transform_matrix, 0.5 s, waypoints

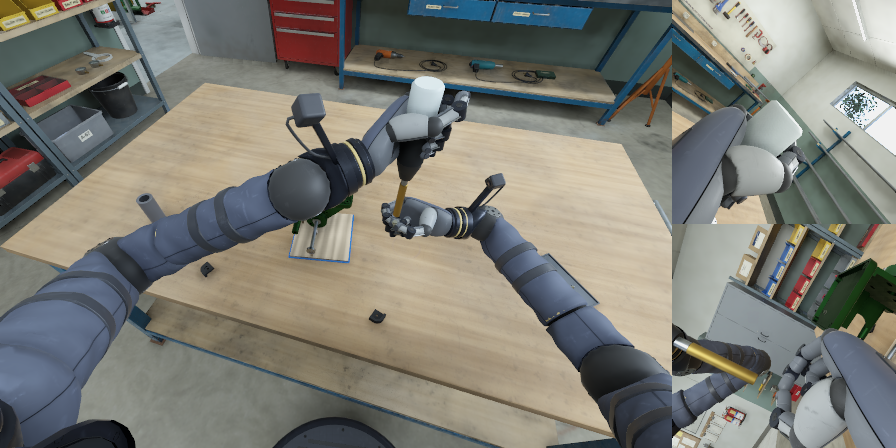R 466 -45 232, -77 60 21, 62 79 0, 0, tips 18 38 106, 19 51 108, 7 45 62, -10 43 56, -22 42 51. L 465 -114 442, -7 -99 8, -98 5 -19, 0, tips 36 -65 102, 19 -35 73, 5 -33 73, -9 -28 70, -21 -28 68. Base. Head 7 50. Camera 127 9 637, 64 8 -77, 12 -99 0
right matrix: 0.168 0.615 -0.770 0.466 -0.134 0.788 0.601 -0.045 0.977 0.002 0.215 0.232; gripper: 0.000; thumb: 0.018 0.038 0.106; index: 0.019 0.051 0.108; middle: 0.007 0.045 0.062; ring: -0.010 0.043 0.056; little: -0.022 0.042 0.051
left matrix: -0.188 -0.980 -0.067 0.465 0.092 0.051 -0.994 -0.114 0.978 -0.193 0.081 0.442; gripper: 0.000; thumb: 0.036 -0.065 0.102; index: 0.019 -0.035 0.073; middle: 0.005 -0.033 0.073; ring: -0.009 -0.028 0.070; little: -0.021 -0.028 0.068
base: 0.000 0.000 0.000
head: 0.123 0.873

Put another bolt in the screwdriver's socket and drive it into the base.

right matrix: 0.167 0.616 -0.770 0.465 -0.134 0.788 0.601 -0.045 0.977 0.003 0.215 0.249; gripper: 0.001; thumb: 0.020 0.052 0.098; index: 0.022 0.037 0.097; little: -0.021 0.042 0.051
left matrix: -0.189 -0.980 -0.068 0.464 0.085 0.052 -0.995 -0.114 0.978 -0.194 0.073 0.443; thumb: 0.034 -0.074 0.096; index: 0.021 -0.044 0.051; middle: 0.005 -0.045 0.055; ring: -0.010 -0.042 0.050; little: -0.022 -0.039 0.048
